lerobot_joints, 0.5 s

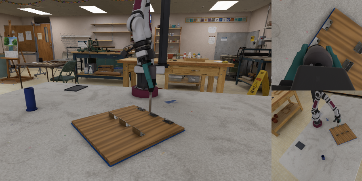R joints -1 19 118 15 49 -113, 352 83 149, 6 32 -95, 98 -17 0, 38. Camera 1015 151 295, -95 -20 -26, -21 98 2
{"j1.pos": -1.1, "j2.pos": 18.9, "j3.pos": 118.2, "j4.pos": 14.7, "j5.pos": 49.5, "j6.pos": -112.5, "grip.pos": 47}

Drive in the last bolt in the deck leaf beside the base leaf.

{"j1.pos": -1.3, "j2.pos": 18.7, "j3.pos": 119.5, "j4.pos": 15.6, "j5.pos": 48.3, "j6.pos": -112.8, "grip.pos": 35}
